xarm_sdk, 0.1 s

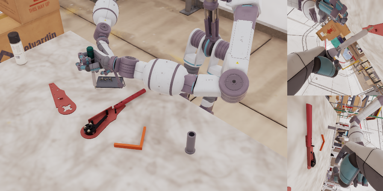R 574 -216 952, 90 20 -38, -18 98 10, 6, tips 24 40 133, 26 77 135, 9 55 92. L 711 -189 1101, 87 -48 4, 49 87 -5, 0, tips 47 -77 128, 30 -52 80, 7 -50 80. Base. Camera 1337 900 1970, -52 -54 -66, -70 71 -3
right.set_servo_cartesian([574.3, -215.8, 952.4, 165.7, 67.1, 177.1])
right.set_gripper_position(41)
right.move_thumb(24.2, 39.5, 133.2)
right.move_index(26.4, 76.8, 135.2)
right.move_middle(8.9, 54.6, 92.4)
left.set_servo_cartesian([711.5, -189.3, 1101.2, -46.5, 86.4, -75.5])
left.set_gripper_position(0)
left.move_thumb(47.4, -77.2, 128.0)
left.move_index(29.9, -51.8, 79.6)
left.move_middle(7.2, -50.1, 79.9)
base.move(0.0, 0.0, 0.0)

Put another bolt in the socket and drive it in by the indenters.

right.set_servo_cartesian([574.0, -214.9, 952.7, 166.5, 65.6, 176.4])
right.move_thumb(24.1, 39.4, 133.2)
right.move_index(26.4, 76.8, 135.1)
right.move_middle(8.9, 54.7, 92.5)
left.set_servo_cartesian([718.1, -183.6, 1093.4, -49.7, 86.5, -78.5])
left.move_thumb(46.1, -79.5, 125.7)
left.move_index(30.7, -58.7, 73.5)
left.move_middle(7.0, -50.7, 79.0)
base.move(-0.2, -0.3, 0.0)
